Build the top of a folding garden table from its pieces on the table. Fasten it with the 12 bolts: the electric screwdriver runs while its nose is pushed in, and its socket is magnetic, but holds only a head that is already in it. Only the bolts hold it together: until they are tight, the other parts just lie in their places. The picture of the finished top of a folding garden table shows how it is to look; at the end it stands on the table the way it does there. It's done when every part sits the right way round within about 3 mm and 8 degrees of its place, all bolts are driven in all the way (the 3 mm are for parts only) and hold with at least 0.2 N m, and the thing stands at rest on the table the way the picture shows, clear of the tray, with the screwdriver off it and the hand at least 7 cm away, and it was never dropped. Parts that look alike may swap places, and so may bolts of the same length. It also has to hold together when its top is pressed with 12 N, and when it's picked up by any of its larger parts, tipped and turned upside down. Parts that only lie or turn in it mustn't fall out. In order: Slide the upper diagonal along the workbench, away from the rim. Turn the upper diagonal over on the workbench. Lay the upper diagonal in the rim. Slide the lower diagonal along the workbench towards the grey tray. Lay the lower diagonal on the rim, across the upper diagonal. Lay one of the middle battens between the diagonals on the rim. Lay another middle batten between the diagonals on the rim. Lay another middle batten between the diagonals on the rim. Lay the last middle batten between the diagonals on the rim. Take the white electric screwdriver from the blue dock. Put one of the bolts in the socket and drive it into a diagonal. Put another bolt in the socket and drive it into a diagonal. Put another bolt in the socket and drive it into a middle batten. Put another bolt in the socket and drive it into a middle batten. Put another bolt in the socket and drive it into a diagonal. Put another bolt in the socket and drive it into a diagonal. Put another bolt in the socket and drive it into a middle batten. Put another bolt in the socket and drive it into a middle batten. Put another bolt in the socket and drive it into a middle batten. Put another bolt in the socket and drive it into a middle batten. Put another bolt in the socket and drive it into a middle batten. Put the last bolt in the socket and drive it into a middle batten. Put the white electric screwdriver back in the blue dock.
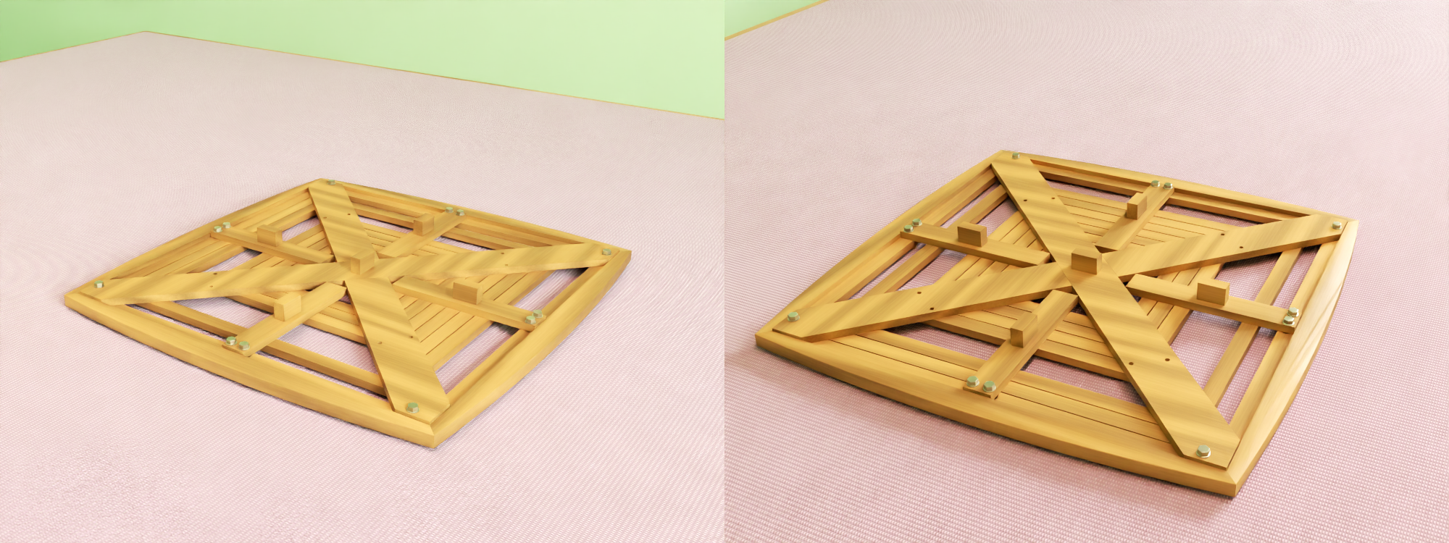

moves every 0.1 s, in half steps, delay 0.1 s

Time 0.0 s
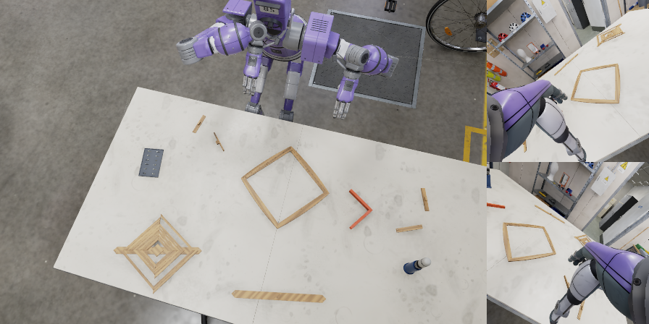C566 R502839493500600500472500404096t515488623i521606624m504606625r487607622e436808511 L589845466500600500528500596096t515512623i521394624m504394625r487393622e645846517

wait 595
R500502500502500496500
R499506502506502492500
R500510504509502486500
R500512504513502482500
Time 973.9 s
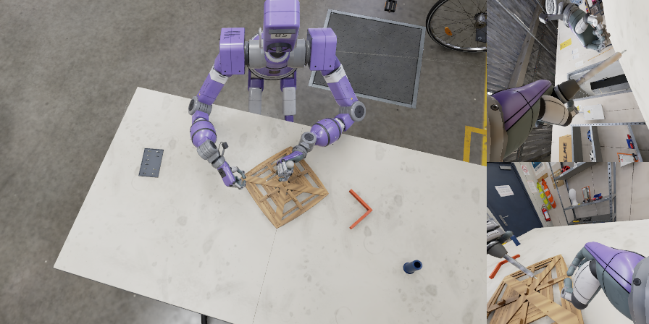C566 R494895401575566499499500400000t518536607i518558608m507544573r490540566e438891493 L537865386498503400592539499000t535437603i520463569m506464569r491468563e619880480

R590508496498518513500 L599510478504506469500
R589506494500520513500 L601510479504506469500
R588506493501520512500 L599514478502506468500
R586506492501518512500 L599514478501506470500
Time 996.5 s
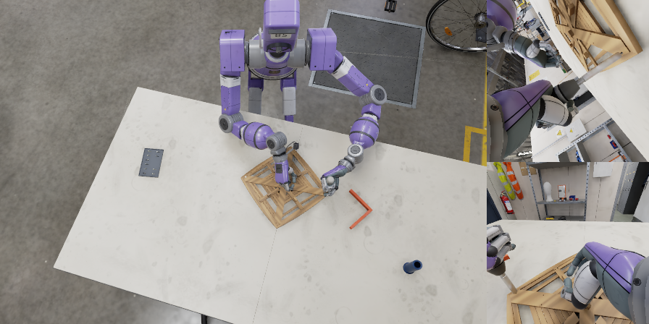C566 R543899397554582479464500407000t518536607i518558608m507544574r490540566e473892475 L578882376490507401599495490000t535437603i520464569m505464568r491467563e634868489

L498506499
L500508500
hold
hold
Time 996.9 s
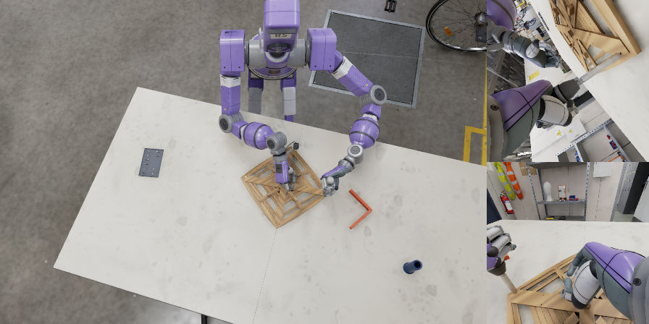C566 R543899397554582479464500407000t518536607i518558608m507544574r490540566e473892475 L578882376490508401599495490000t535437603i520464569m505464568r491467563e634868488

L498506499
hold
hold
hold
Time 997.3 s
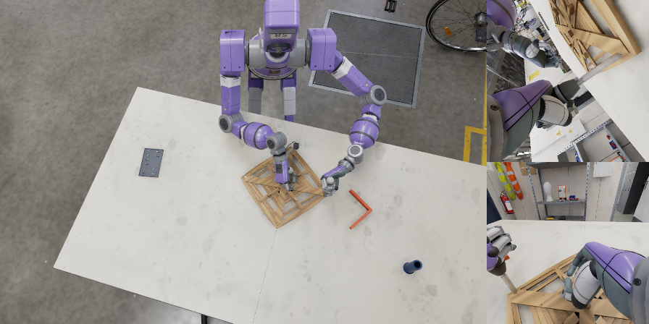C566 R543899397554582479464500407000t518536607i518558608m507544574r490540566e473892475 L578882375490508401599495490000t535437603i520464569m505464568r491467563e634868488

L500508500
hold
hold
hold
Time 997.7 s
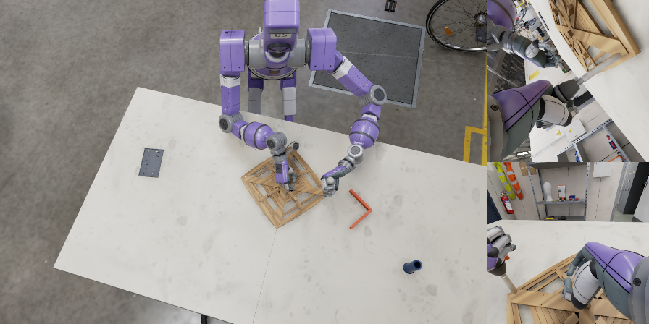C566 R543899397554582479464500407000t518536607i518558608m507544574r490540566e473892475 L578882375490508401599495490000t535437603i520463569m505464568r491467563e634868488

hold
L497508501r500491491
hold
hold
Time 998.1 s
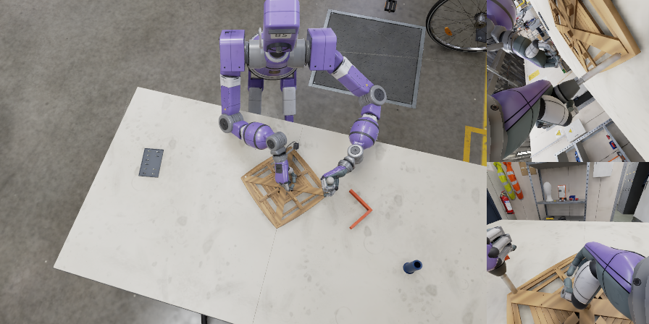C566 R543899397554582479464500407000t518536607i518558608m507544574r490540566e473892475 L578883376490508401599495490000t535437603i520464569m505464568r491467563e634868488

hold
hold
hold
hold
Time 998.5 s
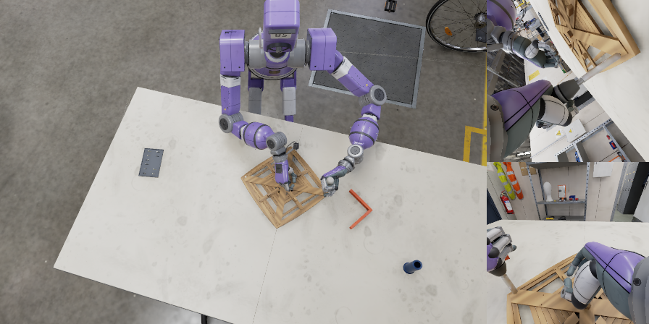C566 R543899397554582479464500407000t518536607i518558608m507544574r490540566e473892475 L578883376490508401599494490000t535437603i520464569m505464568r491467563e634869488

hold
hold
hold
L500508500r499491491
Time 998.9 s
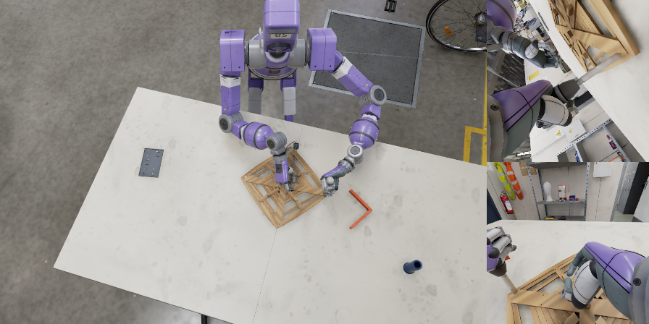C566 R543899397554582479464500407000t518536607i518558608m507544574r490540566e473892475 L578883376490508401599494490000t535437603i520464569m505464568r491467563e634869488

hold
hold
hold
L498508499
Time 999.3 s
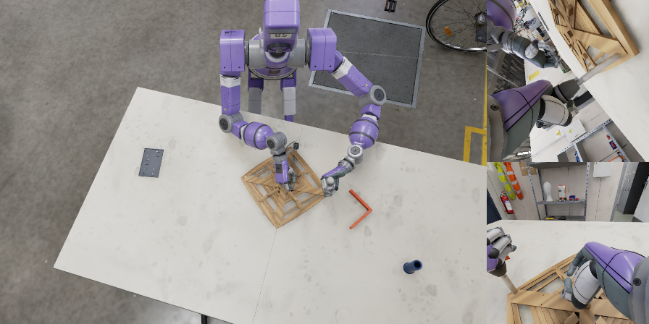C566 R543899397554582479464500407000t518536607i518558608m507544574r490540566e473892475 L578883376490508401599495490000t535437603i520463569m505464568r491467563e634869488

hold
hold
hold
hold
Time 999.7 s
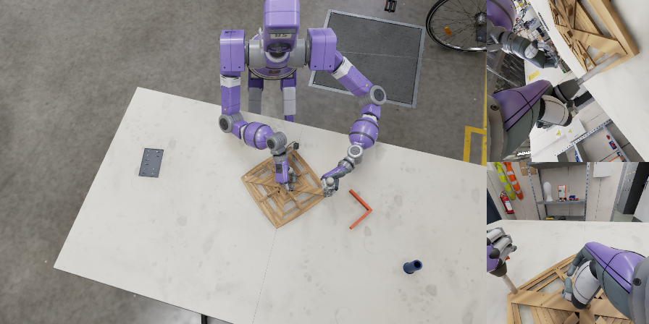C566 R543899397554582479464500407000t518536607i518558608m507544574r490540566e473892475 L578883375490508401599495490000t535437603i520464569m505464568r491467563e634869488

L499508502
hold
hold
L498508499i501490489
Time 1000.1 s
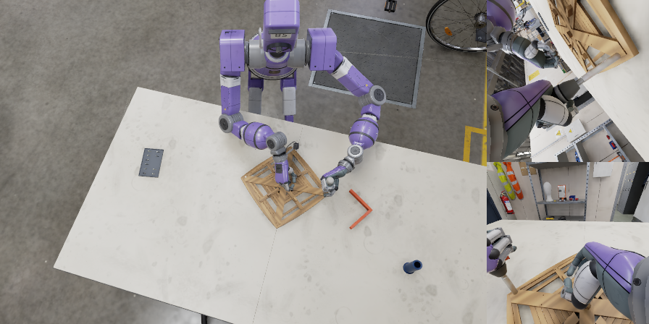C566 R543899397554582479464500407000t518536607i518558608m507544574r490540566e473892475 L578883376490508401599495490000t535437603i520464569m505464568r491467563e634869489

hold
hold
hold
L500508500
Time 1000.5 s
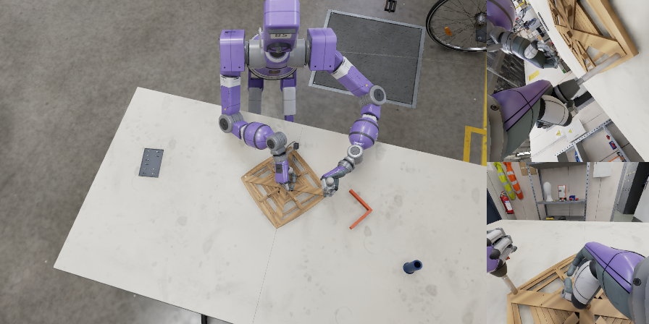C566 R543899397554582479464500407000t518536607i518558608m507544574r490540566e473892475 L578883375490508401599495490000t535437603i520463569m505464568r491467563e633869488

hold
hold
L497508501
hold
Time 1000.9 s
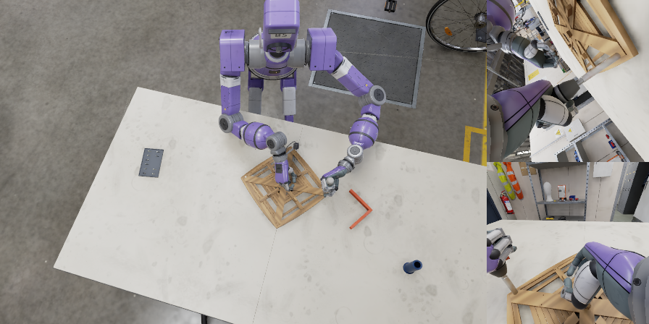C566 R543899397554582479464500407000t518536607i518558608m507544574r490540566e473892475 L578883376491508401599495490000t535437603i520463569m505464568r491467563e634869489

L498508499
hold
hold
hold
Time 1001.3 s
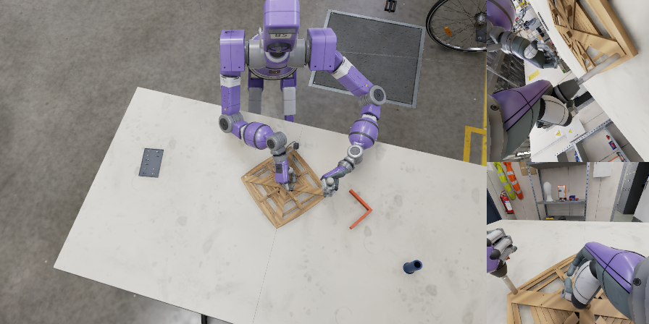C566 R543899397554582479464500407000t518536607i518558608m507544574r490540566e473892475 L578883375490508401599495490000t535437603i520463569m505464568r491467563e633869488

hold
hold
Li502490488
hold
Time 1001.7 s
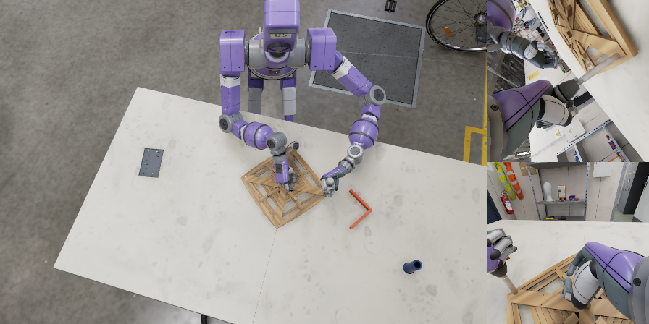C566 R543899397554582479464500407000t518536607i518558608m507544574r490540566e473892475 L578883375490508401599495490000t535437603i520463569m505464568r491467563e633869488

hold
hold
hold
hold
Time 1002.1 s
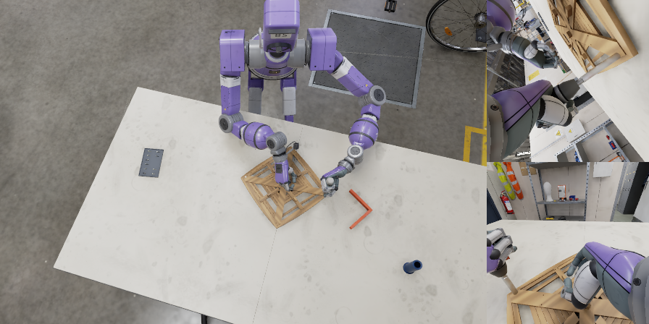C566 R543899397554582479464500407000t518536607i518558608m507544574r490540566e473892475 L578883375490508401599495490000t535437603i520463569m505464568r491467563e633869488

hold
Li501490488
L497510501e497506501
hold
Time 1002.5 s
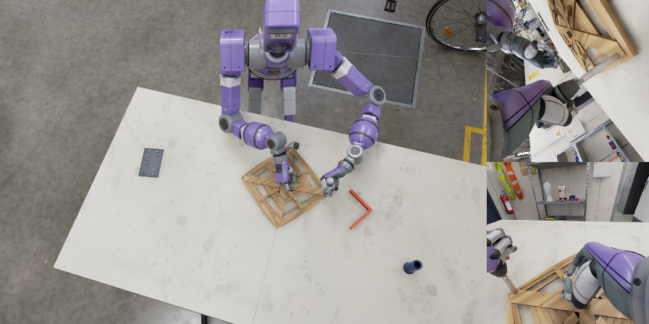C566 R543899397554582479464500407000t518536607i518558608m507544574r490540566e473892475 L578884376490508401599495490000t535437603i520463569m505464568r491467563e634869488

hold
hold
hold
hold
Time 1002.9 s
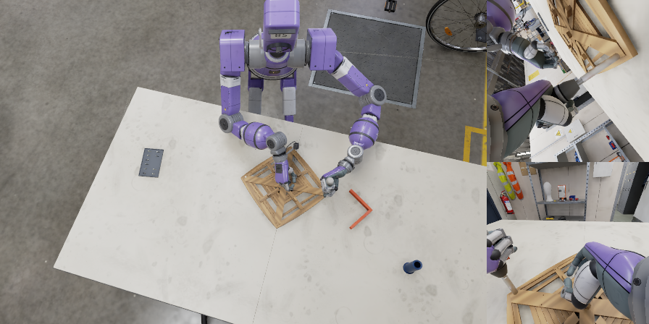C566 R543899397554582479464500407000t518536607i518558608m507544574r490540566e473892475 L578884376490508401599494490000t535437603i520463569m505464568r491467563e634868488

L500508500
Lr499492490
hold
hold
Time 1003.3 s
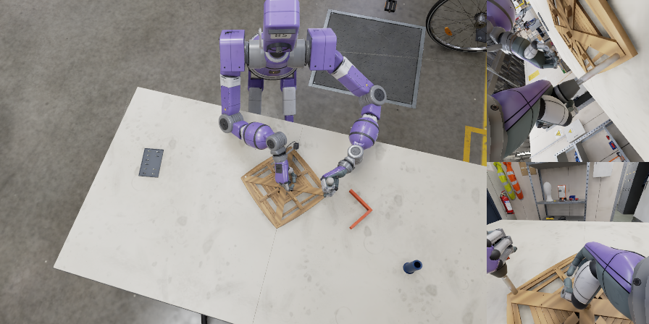C566 R543899397554582479464500407000t518536607i518558608m507544574r490540566e473892475 L578884376490508401599495490000t535437603i520463569m505464568r491468563e634868488

hold
hold
hold
hold
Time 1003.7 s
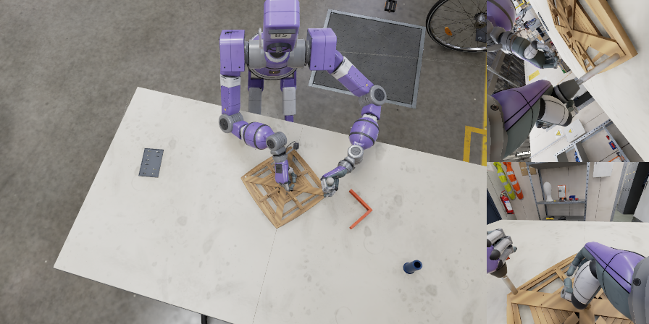C566 R543899397554582479464500407000t518536607i518558608m507544574r490540566e473892475 L578884376490508401599495490000t535437603i520463569m505464568r491468563e634868488

R498500499
R486498502500506500500e486496498 L498502499
R471496506501512503500e471492495 L498498499497500501500
R446498512500522504500 L512498493503500512500r499491491
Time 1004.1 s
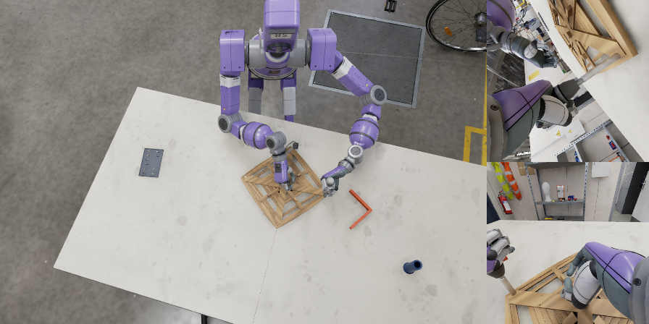C566 R540898398553582477461499408000t518536607i518558608m507544574r490540566e470891474 L578883375490508401599495490000t535437603i520463569m505464568r491468563e634868488

R425504518502530505500e468508516 L528504487509500527500
R415506521504536506500 L537510482513500533500
R410502521504538506500 L540514481514500536500
R408506521504538506500 L540516481516500536500
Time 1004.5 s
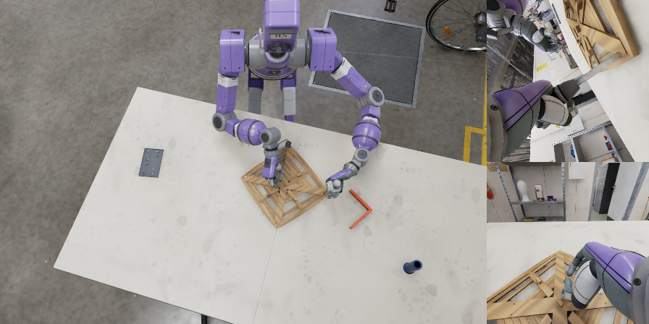C566 R523899401543584467440499420000t518536607i518558608m507544574r490540566e464894479 L584885372488515402598516490000t535437603i520463569m505464568r490467563e631872488

R408508521504540506500 L537518482515500534500
R411508520506538507500 L524512487511498523500r500491491
R409508519506540507500 L512506493506498512500
R406508520506540505500 L504494497
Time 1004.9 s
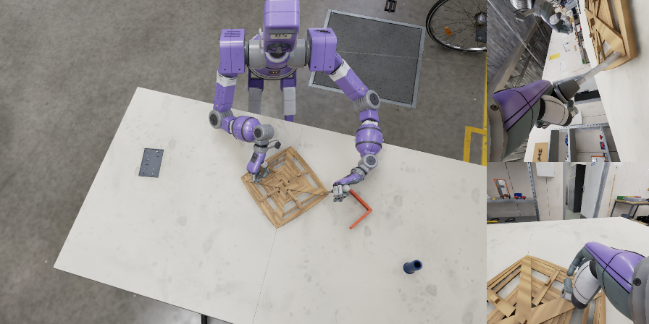C566 R504900405529587459421498439000t518536607i518558608m507544574r490540566e460896484 L590888370485521403594534493000t535437603i520463569m505464568r491467563e628874486

R407506522506540505500 L501484498499500502500
R407506524506540505500e475500515 L500472500
R408504521506538505500 L500468500
R409504519507538503500 L498470499
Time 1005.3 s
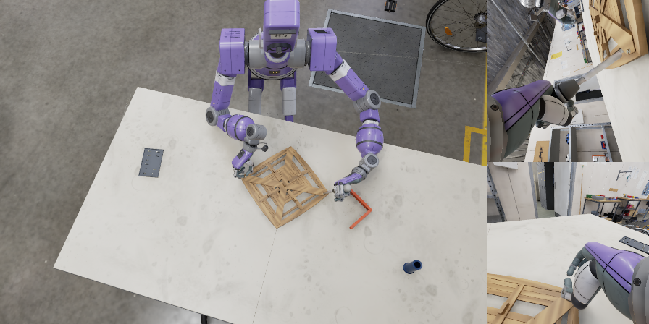C566 R484901410514589457407497464000t518536607i518558608m507544574r490540566e455896487 L590883370485520403593535492000t535437603i520463569m506464568r491467563e629873486

R412504518508538502500e517518524 L497480501
R409504519508540502500e552530531 L499488502
R408506521508540502500e561530529
R406508521507540503500e549520519
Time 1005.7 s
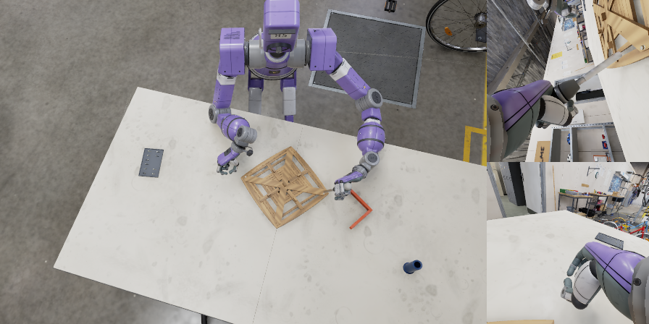C566 R465902414503591459400499490000t518536607i518558608m507544574r490540566e462901493 L590880370485520403593535492000t535437603i520463569m506464568r491467563e630871486

R406508521507538503500e534510507
R406506521508538502500e528504498
R406506520509538500500e520498490 Lr499492491
R408508516507540499500e511494481
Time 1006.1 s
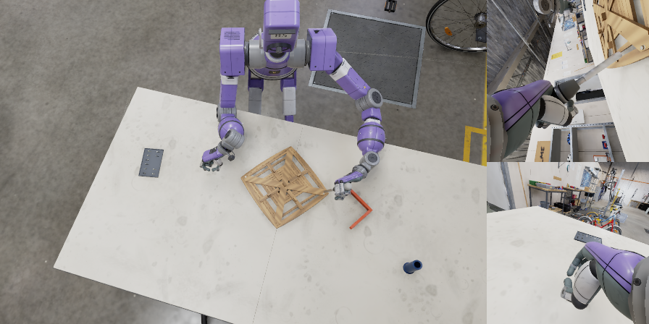C566 R445904418492594465402498517000t518536607i518558608m507544574r490540566e467902493 L590880370485520403593535492000t535437603i520463569m506464568r491467563e630871486

R412508513506538501500e502490477
R412506513507538499500
R412504513505538498500e493482468
R408504516505538498500
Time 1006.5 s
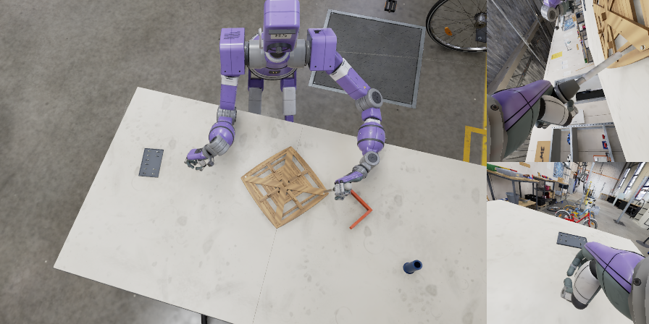C566 R426905422485595473410498544000t518536607i518558608m507544574r490540566e467899487 L590880370485520403593535492000t535437603i520463569m506464568r491468563e630871486

R408506516506538496500
R408504516506538496500
R408504516504538495500
R405502517504538495500
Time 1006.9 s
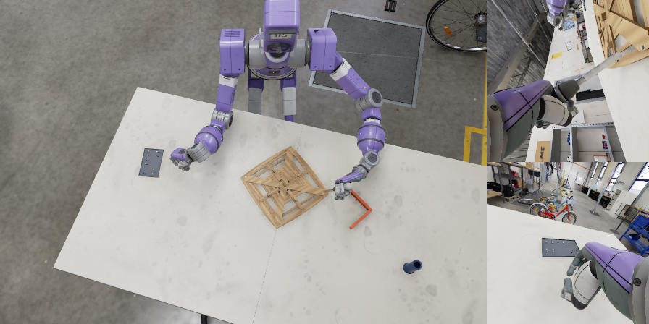C566 R406906425482597482425499567000t518536607i518558608m507544574r490540566e460893480 L590881370485520403593535492000t535437603i520463569m506464568r491468563e630871486

R405502517503538495500e475458455
R410510517502536496500e486454451
R421522518502532496500e486454456
R448536511503520499500e494470471
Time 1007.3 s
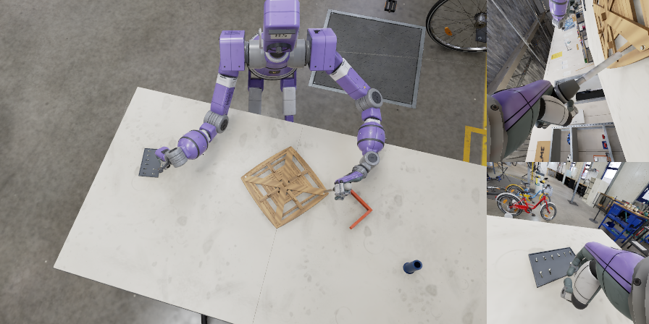C566 R388909429482598488445500583000t518536607i518558608m507544574r490540566e455884471 L590880370485520403593535492000t535437603i520463569m506464568r491468563e630871486

R478544505e510490485 L500500500m500492491
R498532499499502502500
hold
R500502500
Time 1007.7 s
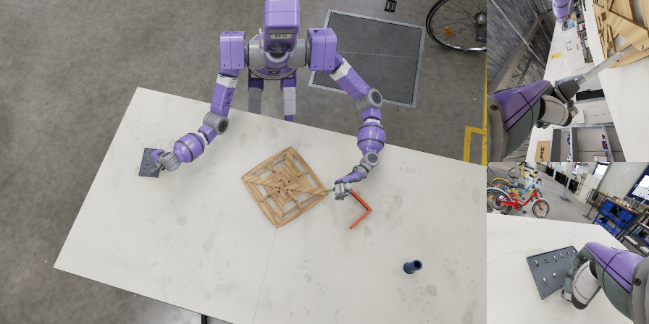C566 R385915430482598489449500586000t518536607i518558608m507544574r490540566e456882469 L590881370485520403593535492000t535437603i520463569m506465568r491468563e630871486

Li502491487
hold
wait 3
L500498500503500499500i501490488m500491492
hold
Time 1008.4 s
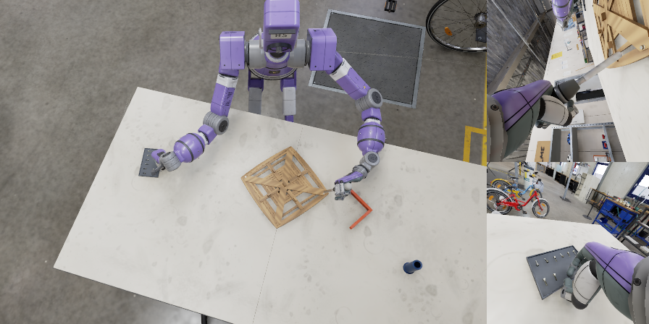C566 R385915430482598489448500586000t518536607i518558608m507544574r490540566e456883469 L590881370485520403593535492000t536437603i520464569m506465568r491468563e630871486

hold
hold
hold
hold
hold
hold
hold
hold
Lr499491491
hold
Li501490488
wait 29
Lm499491492
hold
hold
hold
Lr500491492
Lm500491492
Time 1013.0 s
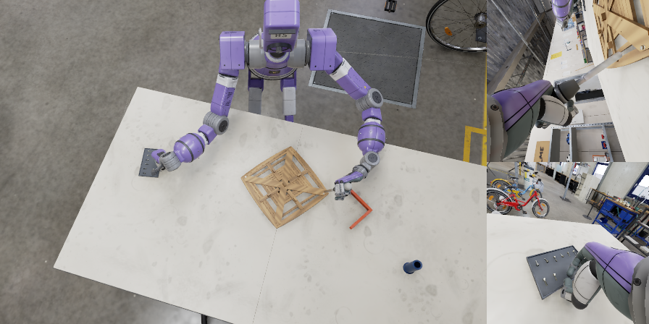C566 R385915430482598489448500586000t518536607i518558608m507544574r490540566e456883469 L590880370485521403594534493000t535437603i520463569m505464569r491467563e631871486

hold
hold
hold
hold
Lr499492491
hold
Lm501492491
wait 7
Lm500491491
hold
Lr499492491
Lm499491491
hold
hold
hold
hold
hold
hold
Lm500491492
hold
hold
Lr500492490
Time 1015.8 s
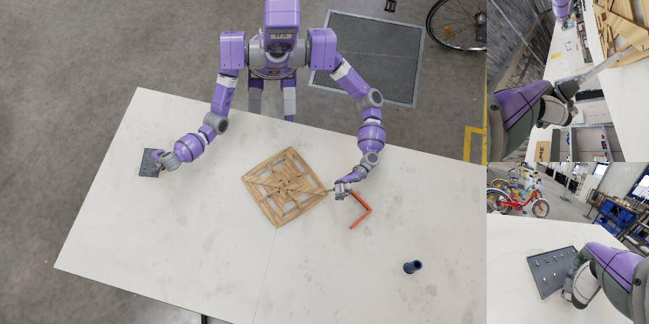C566 R385915430482598489448500586000t518536607i518558608m507544574r490540566e456883469 L590880370485521403594534493000t535437603i520463569m505464569r491468563e631871486

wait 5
Rt500499500i500501500
R489504495t500497500i500503500
R475510488501500498500 Lm501492491r499491491
R473516487501502498500
R482520491
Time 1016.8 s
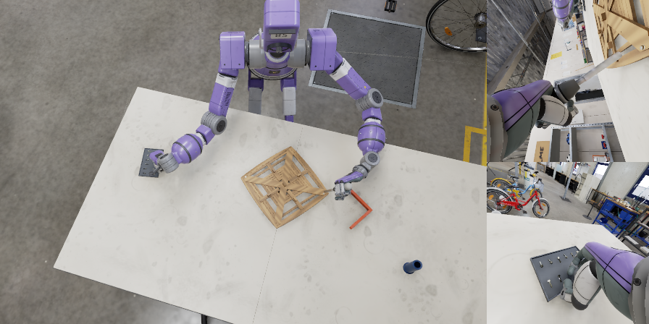C566 R381917428482598490449500586004t518534606i518560608m507544574r490540566e453879467 L590880370485521403594534493000t535437603i520463569m506465568r491468563e631871486

R493520497
R496514498
R498510499 Lm500491492
R500504500
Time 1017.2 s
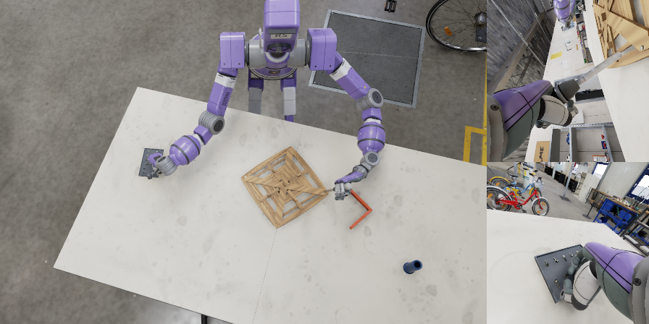C566 R380920427482598490449500586003t518534606i518560608m507544574r490540566e451878467 L590880370485521403594534493000t535437603i520463569m506464568r491468563e631871486

hold
Lm499491492
hold
Ri499500500
Rt500499501
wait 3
Rt499501500i500498500
Rt500501499i500498499
Rt500504498i501496498m500500497r500500498
R500502500t501505498i501496498r500500497
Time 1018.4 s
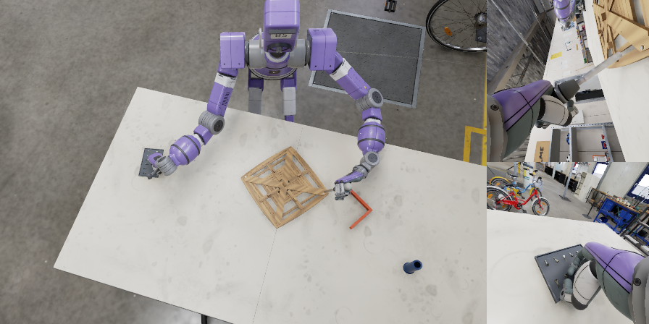C566 R380920427482598490449500586001t518535605i518558607m507544574r490540566e452879467 L590880370485521403594534493000t535437603i520463569m505464569r491468563e631871486

Rt500504499m500500497r500500497 Lm500492491
Rm500500497r500500497
Rt500502500i500499500m500500497r500500497
Ri500499500m500500497r500500497
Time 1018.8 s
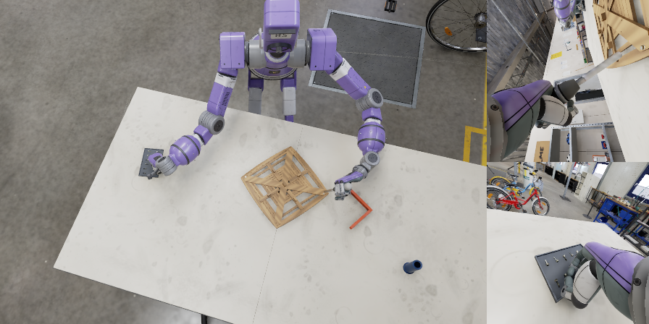C566 R380920427482598490449500586000t518539604i519555606m507544569r490540561e452879467 L590880370485521403594534493000t535437603i520463569m505465568r491468563e631871486

Rt500502500i500498500m500500497r500501497
Rm500500497r500501497
Rt500502500i500498500m500500497
Rm500500497r500501498
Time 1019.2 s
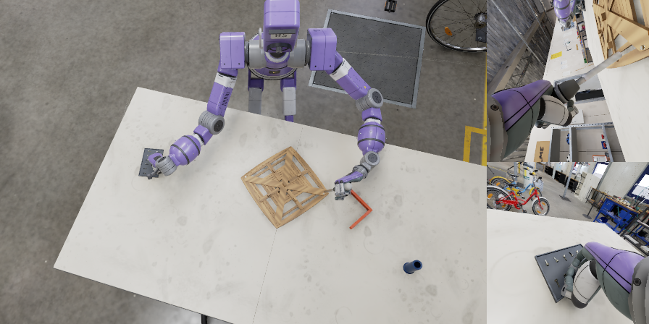C566 R380920427482598490449500586000t518540605i519554606m507544566r490541558e451879467 L590880370485521403594534493000t535437603i520463569m505465568r491468563e631871486

Ri500499500m500501498 Lm501491492
Rt500502499i500498499r500501499
Rr500501499
R500502500t500503499m500500499 Lr499491492
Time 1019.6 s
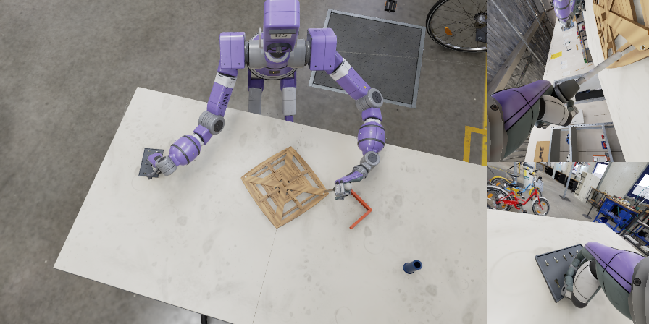C566 R380920427482598490449500586000t518540605i519554606m507545564r490542556e451879467 L590880370485521403594534493000t535437603i520463569m506464568r491468563e631871486

hold
Ri501497499 Lm500491492
hold
hold
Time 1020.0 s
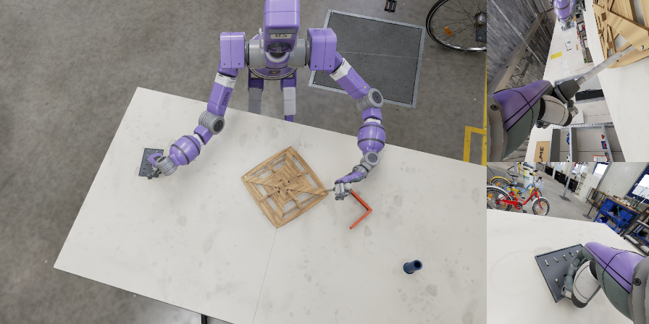C566 R380920427482598490449500586000t518540605i519554607m507545563r490543556e451879467 L590880370485521403594534493000t535437603i520463569m506464569r491467563e631871486

Ri500497499 Lm499492491
hold
Lr499492491
hold
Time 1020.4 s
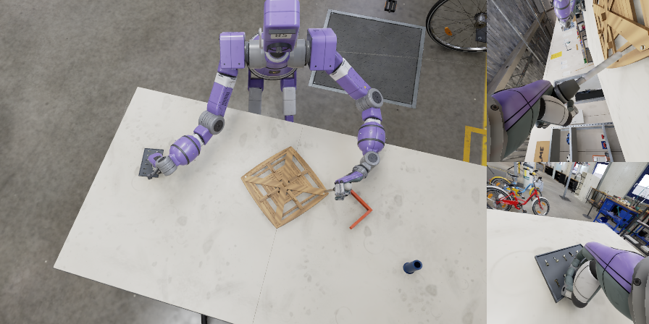C566 R380920427482598490449500586000t518540605i519553607m507545563r490543556e451879467 L590880370485521403594534493000t535437603i520463569m505464568r491467563e631871486

hold
Rm500501500
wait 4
Lm500491492
hold
hold
hold
Lr500492490
hold
hold
hold
Ri501497498 Lm501492491
hold
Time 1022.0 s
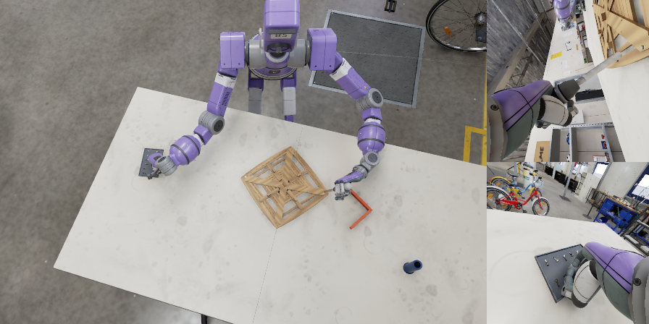C566 R380920427482598490449500586000t518540605i519553607m507545563r490543556e451879467 L590880370485521403594534493000t535437603i520463569m505464569r491468563e631871486

hold
Lr499491491
Lm500491492
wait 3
Lm499491492
hold
hold
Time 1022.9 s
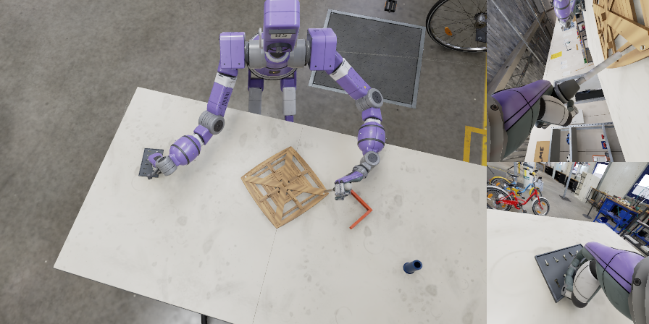C566 R380920427482598490449500586000t518540605i520553607m507545563r490543556e452879467 L590880370485521403594534493000t535437603i520463569m505464569r491467563e631871486

hold
hold
hold
hold
Li502490488
hold
hold
hold
hold
Lr499491492
Lm500492491
hold
hold
hold
hold
Li501490488
Lr499491491
hold
Lm501491492
hold
hold
hold
hold
Lm500492491
Rt500503499
hold
Lm499491491
hold
Lr500492490
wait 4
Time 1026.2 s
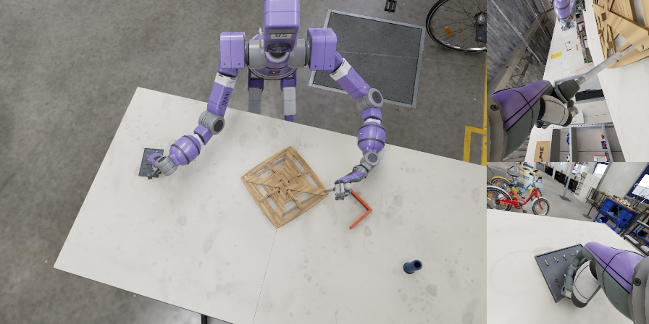C566 R380920427482598490449500586000t518540605i520554607m507545563r490543556e452879467 L590880370485521403594534493000t535437603i520463569m505464568r491468563e631871486

hold
hold
Lm500491492
Lr499491491
hold
Ri500496498
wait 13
Li501491487
Lm501492491
R501496498 L497496501
